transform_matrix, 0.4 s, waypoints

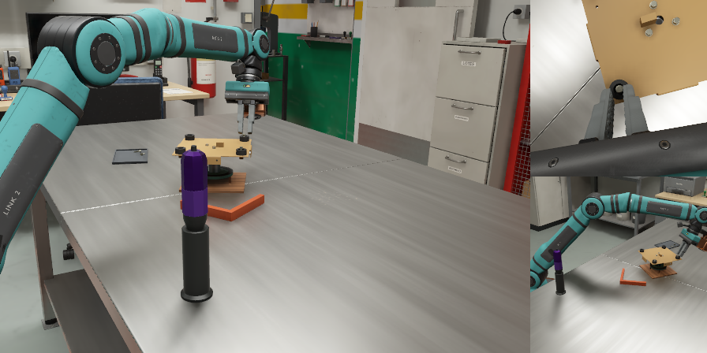R 826 368 122, -25 -36 -90, -82 57 0, 13. Base. Camera 198 -794 398, 49 82 -29, 86 -51 2
matrix: -0.513 -0.821 -0.252 0.826 -0.737 0.572 -0.361 0.368 0.440 0.000 -0.898 0.122; gripper: 0.013
base: 0.000 0.000 0.000

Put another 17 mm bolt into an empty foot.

matrix: -0.468 -0.860 -0.205 0.817 -0.788 0.511 -0.344 0.383 0.400 0.001 -0.916 0.153
